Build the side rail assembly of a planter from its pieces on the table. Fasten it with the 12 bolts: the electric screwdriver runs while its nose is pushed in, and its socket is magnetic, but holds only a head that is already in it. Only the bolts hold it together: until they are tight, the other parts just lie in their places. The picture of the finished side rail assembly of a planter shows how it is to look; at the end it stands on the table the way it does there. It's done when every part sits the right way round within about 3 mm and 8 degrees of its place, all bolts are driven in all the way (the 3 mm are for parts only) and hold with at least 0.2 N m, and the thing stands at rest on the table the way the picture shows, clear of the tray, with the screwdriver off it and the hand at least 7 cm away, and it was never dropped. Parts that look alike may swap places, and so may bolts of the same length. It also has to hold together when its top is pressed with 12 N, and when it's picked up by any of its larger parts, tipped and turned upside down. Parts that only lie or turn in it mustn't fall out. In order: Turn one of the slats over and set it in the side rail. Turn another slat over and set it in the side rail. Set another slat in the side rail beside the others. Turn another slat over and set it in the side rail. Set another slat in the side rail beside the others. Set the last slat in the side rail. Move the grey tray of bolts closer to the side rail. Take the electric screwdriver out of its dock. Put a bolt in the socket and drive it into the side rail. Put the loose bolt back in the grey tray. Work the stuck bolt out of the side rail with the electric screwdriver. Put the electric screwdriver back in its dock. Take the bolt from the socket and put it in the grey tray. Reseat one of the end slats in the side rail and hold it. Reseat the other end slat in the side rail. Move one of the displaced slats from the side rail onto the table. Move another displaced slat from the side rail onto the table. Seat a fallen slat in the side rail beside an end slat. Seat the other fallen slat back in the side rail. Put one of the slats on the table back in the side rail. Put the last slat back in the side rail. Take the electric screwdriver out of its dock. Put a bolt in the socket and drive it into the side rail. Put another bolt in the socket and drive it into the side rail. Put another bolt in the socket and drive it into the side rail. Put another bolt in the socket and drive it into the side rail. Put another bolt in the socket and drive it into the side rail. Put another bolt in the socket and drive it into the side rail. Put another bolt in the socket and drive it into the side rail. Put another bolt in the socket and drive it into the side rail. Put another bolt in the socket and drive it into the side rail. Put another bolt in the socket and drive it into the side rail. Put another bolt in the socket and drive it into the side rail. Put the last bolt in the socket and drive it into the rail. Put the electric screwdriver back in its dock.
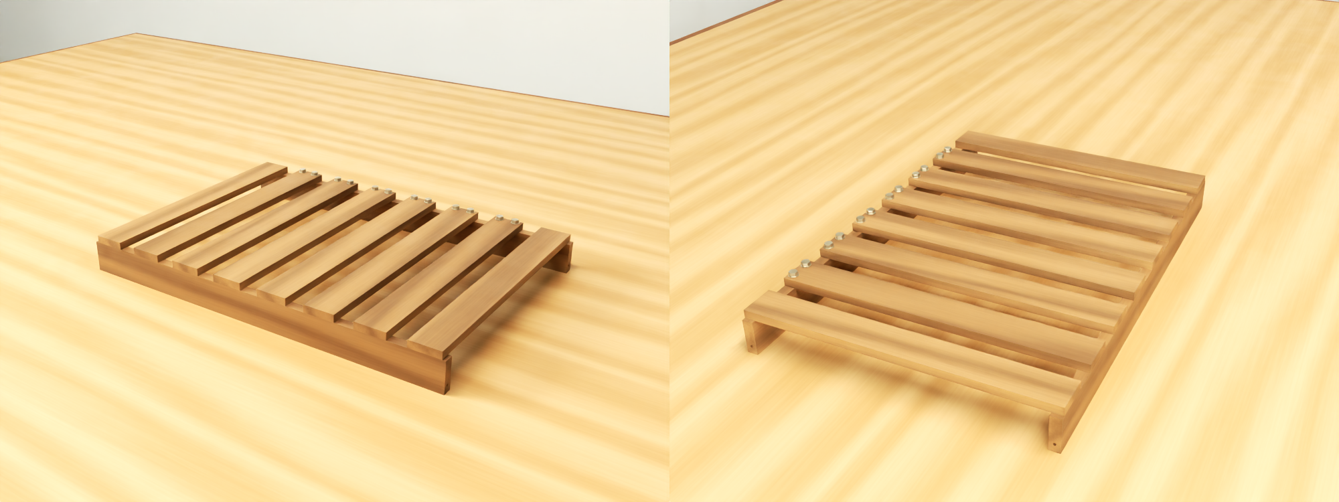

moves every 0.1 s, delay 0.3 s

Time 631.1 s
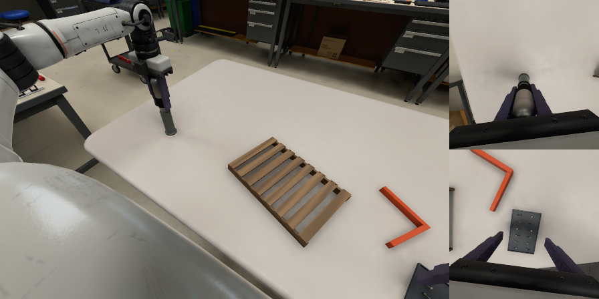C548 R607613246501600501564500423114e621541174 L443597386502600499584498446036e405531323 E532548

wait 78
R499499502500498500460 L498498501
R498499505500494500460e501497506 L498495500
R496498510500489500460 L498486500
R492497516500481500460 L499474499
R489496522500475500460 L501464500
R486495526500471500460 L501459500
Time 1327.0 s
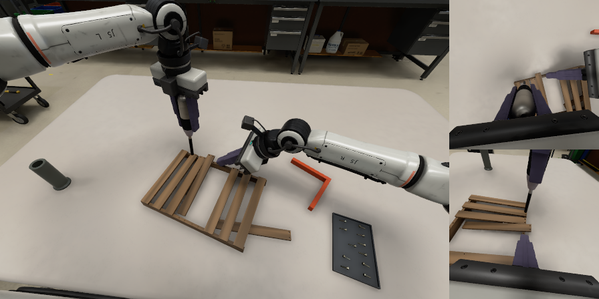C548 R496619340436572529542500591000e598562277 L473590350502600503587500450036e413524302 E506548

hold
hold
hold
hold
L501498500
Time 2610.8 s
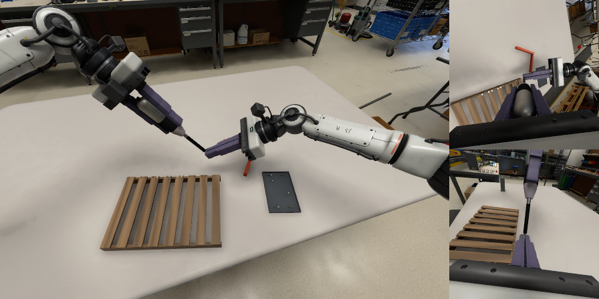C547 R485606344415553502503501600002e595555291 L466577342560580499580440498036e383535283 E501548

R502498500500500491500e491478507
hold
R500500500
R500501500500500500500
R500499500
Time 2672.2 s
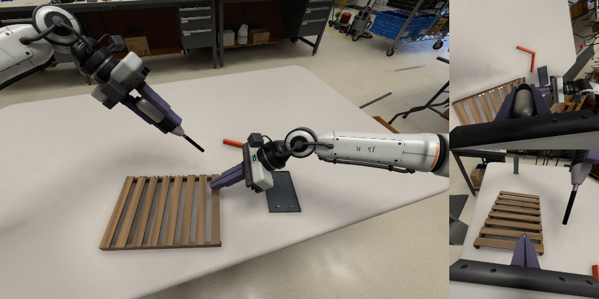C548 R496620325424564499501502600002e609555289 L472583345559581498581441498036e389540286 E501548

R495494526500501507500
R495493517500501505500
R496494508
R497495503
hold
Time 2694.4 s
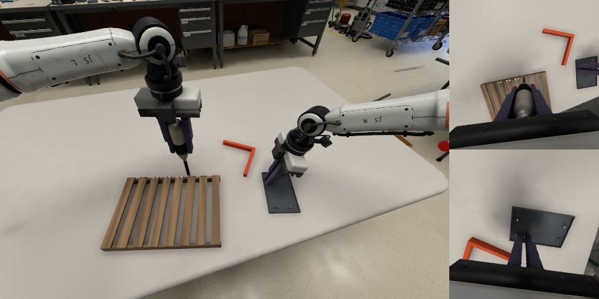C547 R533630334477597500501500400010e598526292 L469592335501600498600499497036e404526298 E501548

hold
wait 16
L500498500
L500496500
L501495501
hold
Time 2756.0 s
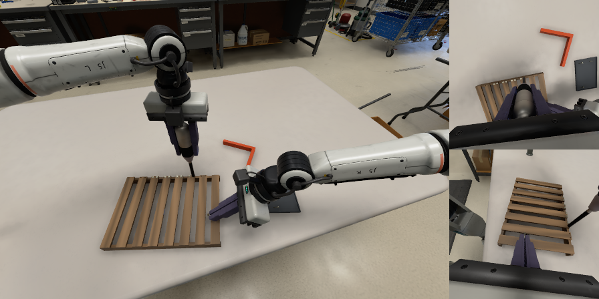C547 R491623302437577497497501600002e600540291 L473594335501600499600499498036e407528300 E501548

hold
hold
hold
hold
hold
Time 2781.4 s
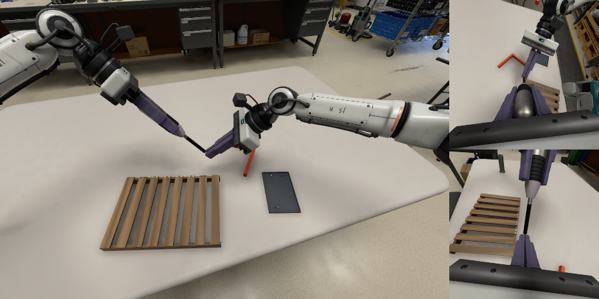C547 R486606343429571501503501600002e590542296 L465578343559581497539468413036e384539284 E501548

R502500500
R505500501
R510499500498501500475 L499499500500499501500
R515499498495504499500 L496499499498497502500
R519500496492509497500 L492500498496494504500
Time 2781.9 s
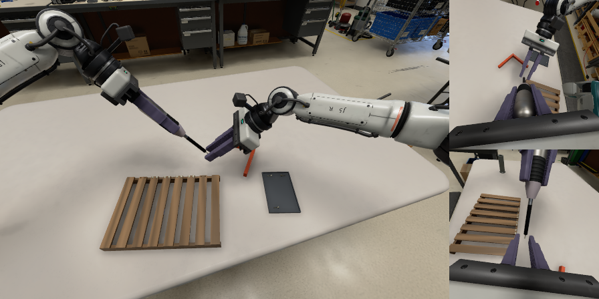C547 R486606343429571501503501600025e590542296 L465578343559580498539469413036e384539283 E501548

R520502492487515495500 L486503496493489508500
R519503489482520494500e508479497 L481504494491485511500
R517505488480523493500 L476503492490481514500
R517506488480525492500 L473503491489479515500
R517508487480526492500 L472504491490477515500
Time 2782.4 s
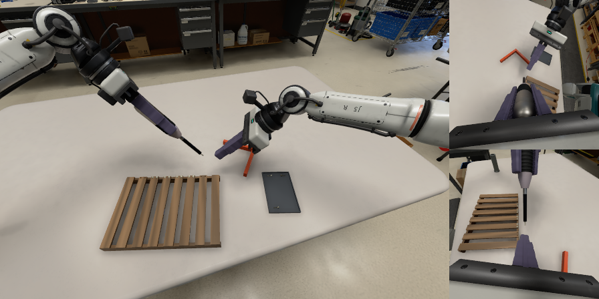C547 R495606341432574502517513598000e596539294 L462579342554584498550467420036e384538283 E501548

R516506487481526492500 L473503491492477515500
R516506487482527492500 L473503491493477516500
R516505488483528492500 L473503491494476515500
R516506488484528492500e496477498 L474503492496477514500
R516506488485528492500 L476505492497479513500e499496499
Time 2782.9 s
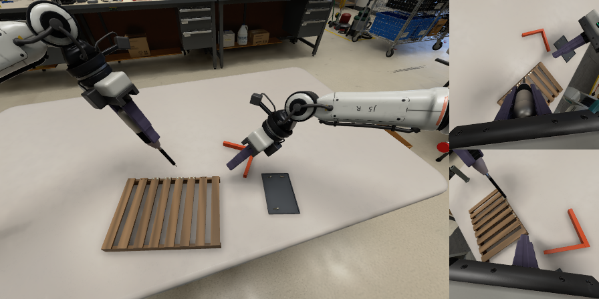C548 R505613333444583502562540568000e599531291 L449585337529596498584473453036e383535281 E501548

R517506488485529492500e494479498 L481506494498484511500
R517505488486530492500 L487506496499489507500e500497499
R517507487487530491500e498491497 L493507497499494504500
R516504488489530492500e503496498 L498502500
R517506487489531492500e504500499
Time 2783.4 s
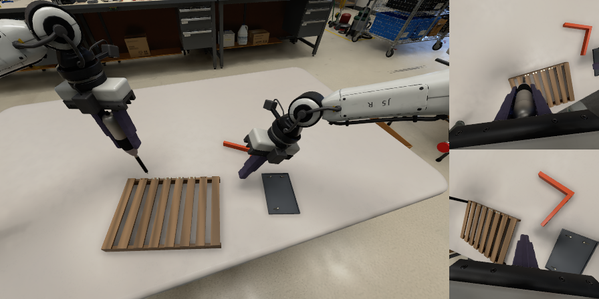C548 R513615327457590503589542519000e597519290 L436588333506600498599493489036e382533281 E501548

R518506487490531492500e503501498
R517505489491531492500e502499498 L500499500
R517505489492532492500e502500499
R517505489493532492500e501500500
R517505488494532492500e502503500
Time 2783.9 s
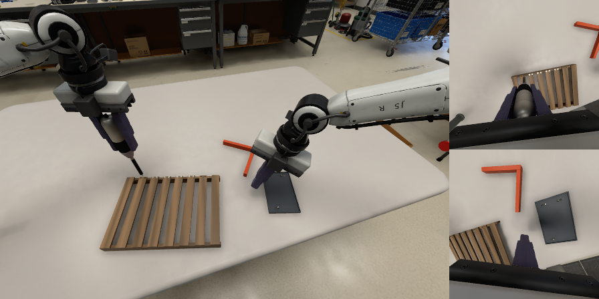C547 R521615320474597502585524453000e597513290 L433588333501600497600499498036e381528280 E501548

R517505487495532491500
R517505487497532492500e498497500
R516504488498529492500e502503499
R514504490498525493500
R510503493499518495500
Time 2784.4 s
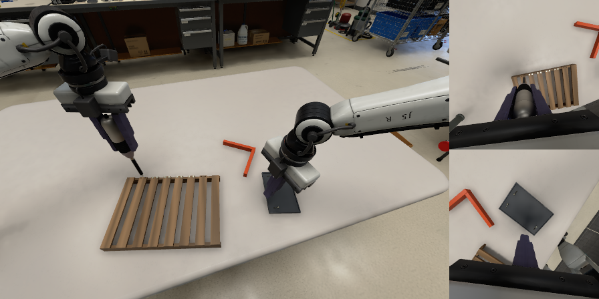C547 R529618315488599501549507413000e598513290 L433588333501600497600499497036e381528280 E501548

R505501496500511497500
R502501498500505499500
hold
hold
hold
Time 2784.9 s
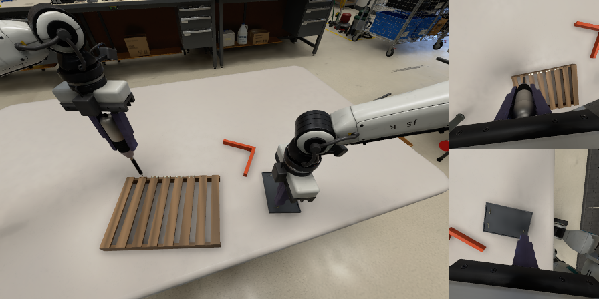C547 R536619310501600501506501400000e598513289 L433587333501600497600499497036e381528280 E501548

hold
hold
hold
hold
hold
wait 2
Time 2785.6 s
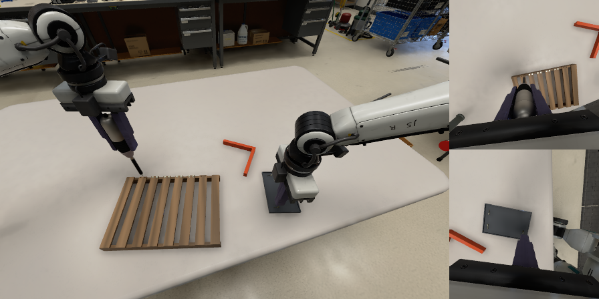C547 R536619310501600501504501400000e598513289 L433587333501600497600499497036e381528280 E501548

hold
hold
hold
hold
hold
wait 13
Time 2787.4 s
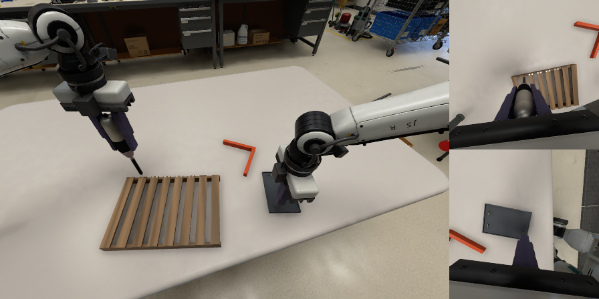C547 R536619310501600501504501400000e598513289 L433587333501600497600499497036e381528280 E501548

hold
hold
hold
hold
hold
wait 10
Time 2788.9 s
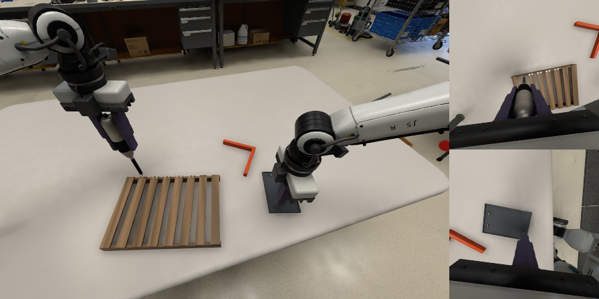C547 R536619310501600501504501400000e598513289 L433587333501600497600499497036e381528280 E501548

hold
hold
hold
hold
hold
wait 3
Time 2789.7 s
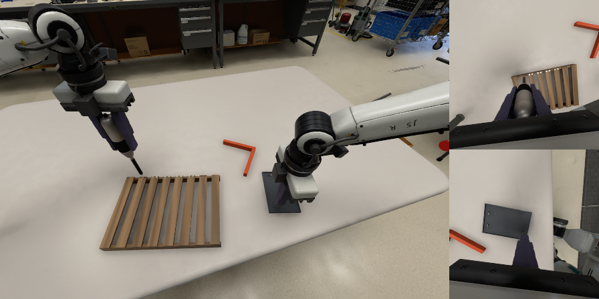C547 R536619310501600501504501400000e598513289 L433587333501600497600499497036e381528280 E501548

hold
hold
hold
hold
hold
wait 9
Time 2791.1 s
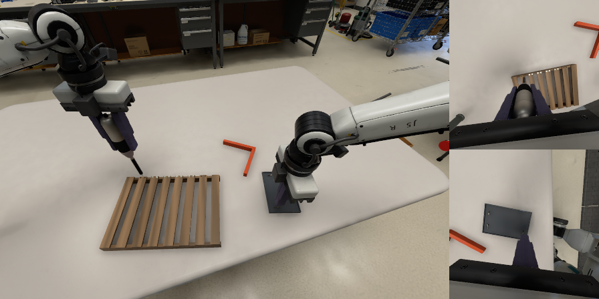C547 R536619310501600501504501400000e598513289 L433587333501600497600499497036e381528280 E501548

hold
hold
hold
hold
hold
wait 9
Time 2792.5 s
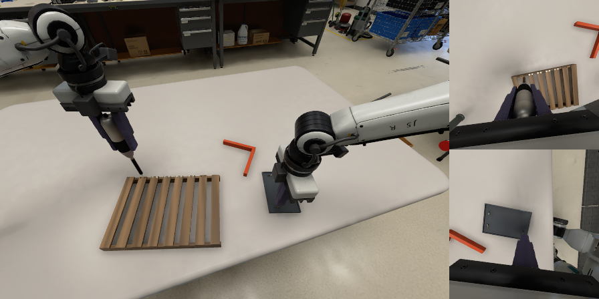C547 R536619310501600501504501400000e598513289 L433587333501600497600499497036e381528280 E501548

hold
hold
hold
hold
hold
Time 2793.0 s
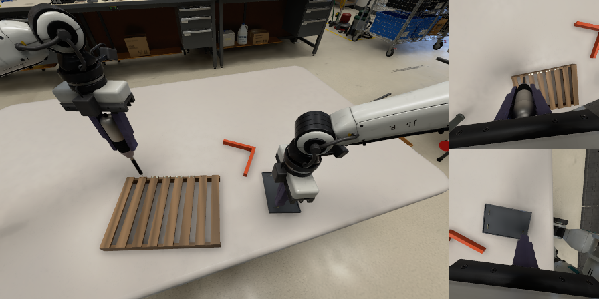C547 R536619310501600501504501400000e598513289 L433587333501600497600499497036e381528280 E501548

R501501500
R502503500 L500501500
R503507499 L500503501
R504513499e506516501 L501506502
R505517500e508522501 L501507502
R506517501 L501506502
R505513501500500500500e505516499 L500505501
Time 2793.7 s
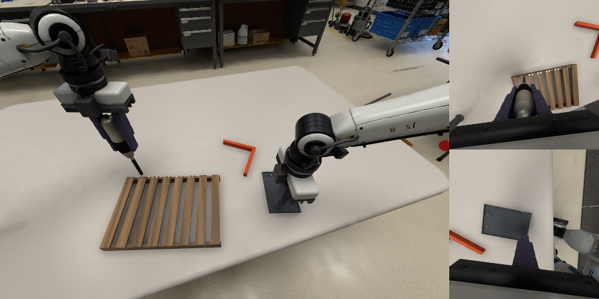C547 R537621310501600501504501400000e599514289 L433588333501600497600499497036e381528281 E501548

R503509500
R502505500e504511499 L500500499
R500502500 L500499499e500502500
R500502500
R500501501
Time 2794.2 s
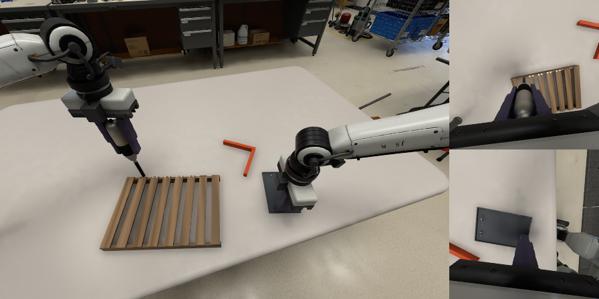C547 R539629310501600500504500400000e602523289 L433592334501600497600499497036e382530281 E501548

R500501503
R501501505
R502501507
R503501508e498498502
R502501508 Le500500500
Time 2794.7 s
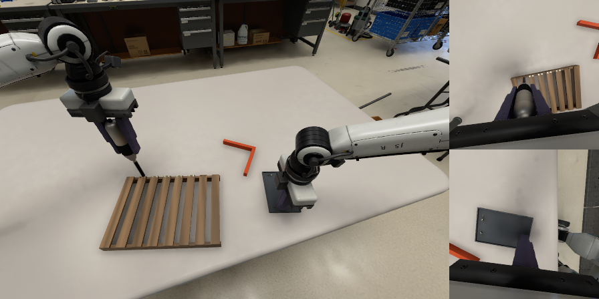C547 R539629311501600501504500400000e603525289 L433591333501600498600499497036e381530281 E501548

R501501506e498499501
R501500503
R501498502
R499496500500499500514
R494490499500497500510
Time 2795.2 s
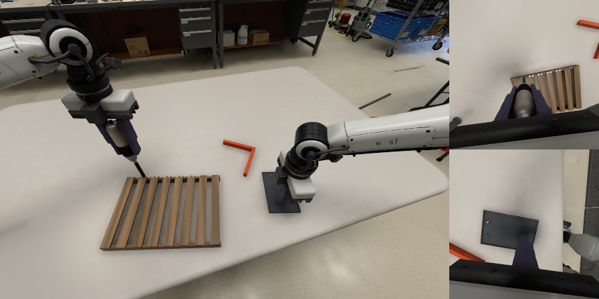C547 R540629315501600500504500400000e602526290 L433592333501600498600499497036e381531281 E501548

R490486498500495500500
R487485497500494500500
R487486497500493500500
R489489497500494500500
R493493498500496500500
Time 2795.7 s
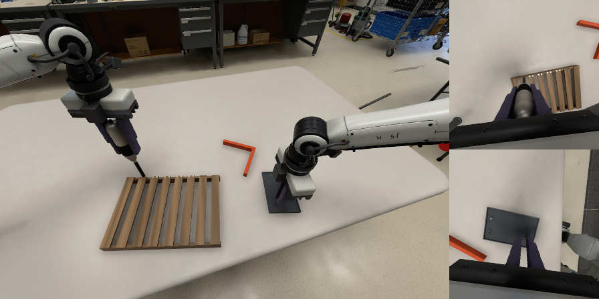C547 R539626315501600500507500400013e601523290 L433592333501600498600499497036e381530281 E501548

R497497499
R499499500
hold
hold
hold
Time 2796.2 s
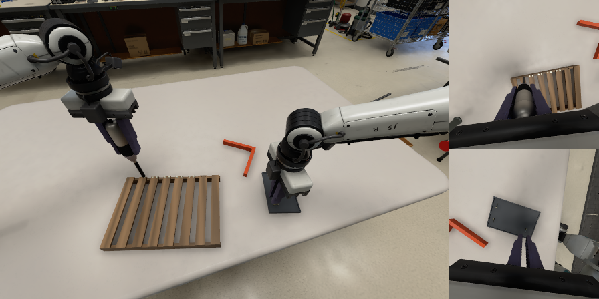C547 R533621313501600501517500401010e599521291 L433592333501600498600499497036e381530281 E501548

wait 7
L500500500
L500501500
L500501500
L500501500
hold
L500500499
hold
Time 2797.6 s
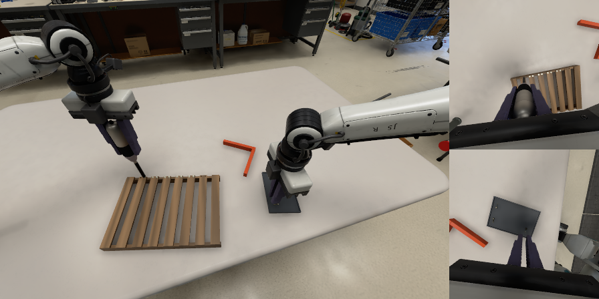C547 R533621314501600500517500401010e599521291 L433593333501600497600499497036e381531281 E501548

L500500500
hold
hold
hold
hold
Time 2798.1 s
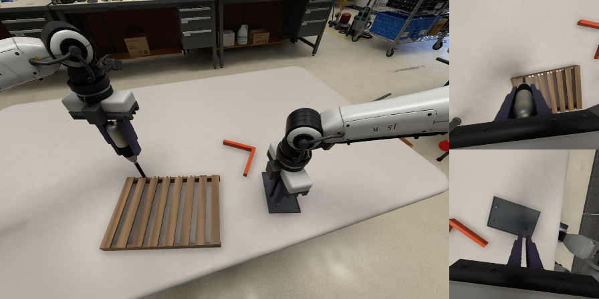C547 R533621314501600500517500401010e598521291 L433593333501600498600498497036e381531281 E501548

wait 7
L500501500
L500503500
L500504499
L500504499
L500504500
hold
L499504500
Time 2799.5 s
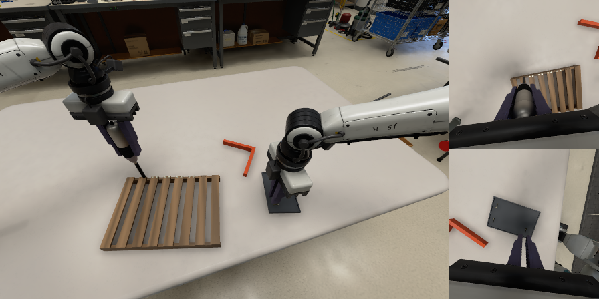C547 R533621314501600500517500401010e598521291 L433593333501600498600499497036e381531281 E501548

hold
hold
hold
hold
L499504500
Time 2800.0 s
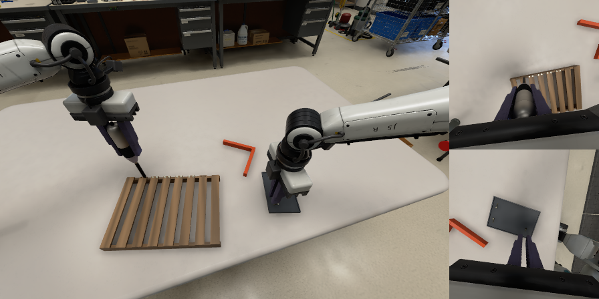C547 R533621314501600500517500401010e598521291 L433594334502600498600498497036e381531281 E501548

hold
hold
L499502500
L499501499
L499500499
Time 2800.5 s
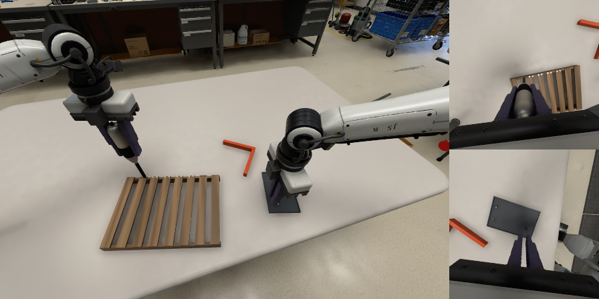C547 R533621314501600500517500401010e598521291 L433594334502600498600498497036e381531281 E501548

L499499500
L499499500
hold
hold
hold
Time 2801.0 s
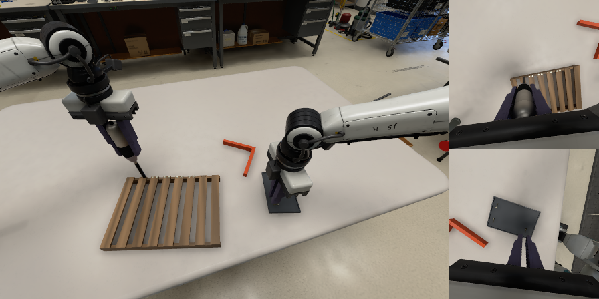C547 R533621314501600500517500401010e598521291 L433593333502600498600498497036e381531281 E501548

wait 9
L500498500
L499496500
hold
hold
L500501500
L500503500
hold
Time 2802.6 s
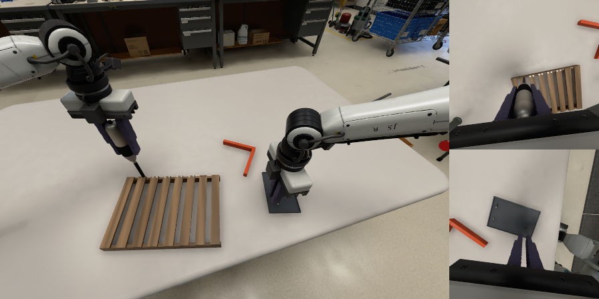C547 R533621313501600500517500401010e599521291 L432592333501600498600499497036e381531281 E501548

hold
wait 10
L500499499
L500497499
L501496500
L501496500499500500500
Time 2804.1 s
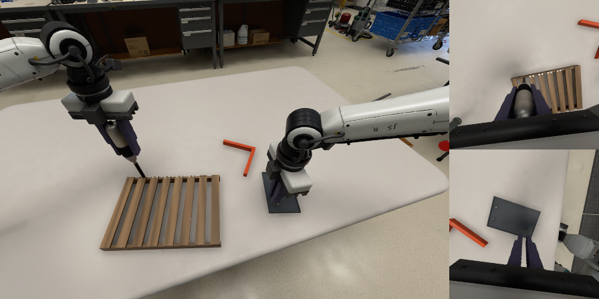C547 R533621314501600500517500401010e598521291 L432593333501600498600499497036e381531281 E501548

L501499500
L500502499
L500503499
hold
hold
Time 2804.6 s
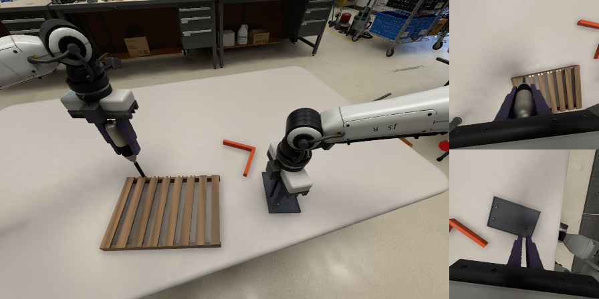C547 R533621314501600500517500401010e598521291 L433592333501600497600499497036e381531281 E501548

hold
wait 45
R500500500500500501503
R501500499500501504500
R502499499499503508500
R503498499498505512500
